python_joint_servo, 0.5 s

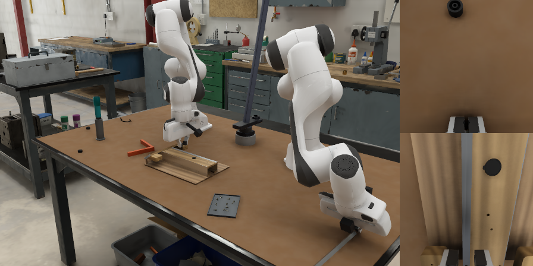R joints 2 15 38 147 -23 22 -33, 376 -49 88, -1 2 -100, 100 6 0, 17. L joints -11 41 -32 119 4 47 -43, 393 737 20, -47 0 -88, 0 100 0, 4. Camera 1456 1135 686, -67 -67 -33, -70 71 -1
right.servo_j([0.043, 0.269, 0.656, 2.574, -0.408, 0.376, -0.568])
right.gripper.move(0.017)
left.servo_j([-0.188, 0.712, -0.557, 2.076, 0.063, 0.827, -0.747])
left.gripper.move(0.004)

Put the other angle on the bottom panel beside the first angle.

left.servo_j([-0.195, 0.758, -0.528, 1.972, 0.069, 0.874, -0.738])
left.gripper.move(0.007)
